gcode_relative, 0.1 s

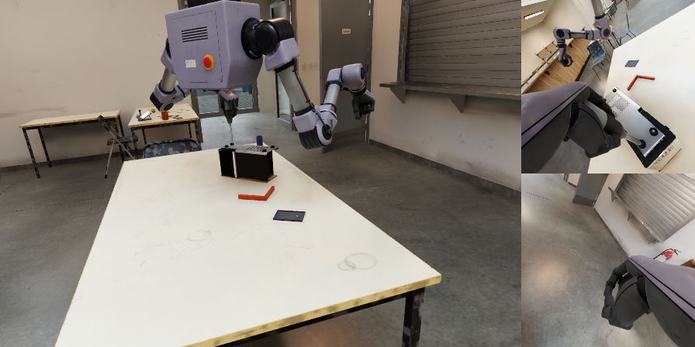R 482 -329 312, 0 0 -100, 100 0 0, 0, tips 15 41 108, 21 50 109, 5 44 69, -12 41 61, -27 38 56. L 389 338 319, 2 -4 -100, 11 99 -3, 25, tips 15 -21 124, 22 -61 125, 5 -60 125, -12 -43 56, -28 -40 51. Base. Camera -874 -878 591, 73 60 -33, 61 -79 -7

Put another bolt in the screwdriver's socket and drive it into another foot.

T2 G91 G1 X0.0 Y0.0 Z0.0 A0.0 B0.0 C0.0 S9.8
